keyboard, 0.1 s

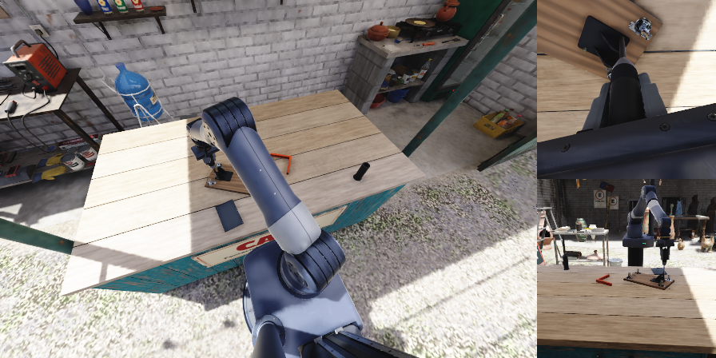R -286 671 575, -10 98 16, -82 1 -57, 32. Base. Camera 1604, 0 82 57, 100 0 0

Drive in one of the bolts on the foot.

> f1 x32
